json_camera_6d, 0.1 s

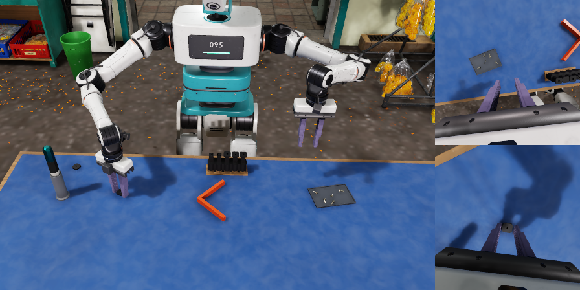R -353 168 1473, -1 77 64, 86 34 -39, 36. L 312 -9 1398, -1 78 63, -100 -3 2, 41. Base. Camera 1082, 1 -77 -64
{"right": {"position": [-0.353, 0.168, 1.473], "rotation": [0.516, -0.541, 0.665, 0.857, 0.336, -0.391], "gripper": 0.036}, "left": {"position": [0.312, -0.009, 1.398], "rotation": [-0.036, 0.627, -0.778, -0.999, -0.028, 0.023], "gripper": 0.041}, "base": [0.000, 0.000, 0.000]}

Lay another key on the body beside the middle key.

{"right": {"position": [-0.354, 0.167, 1.472], "rotation": [0.523, -0.538, 0.661, 0.852, 0.341, -0.397], "gripper": 0.029}, "left": {"position": [0.312, -0.009, 1.398], "rotation": [-0.036, 0.627, -0.778, -0.999, -0.028, 0.023], "gripper": 0.041}, "base": [0.000, 0.000, 0.000]}
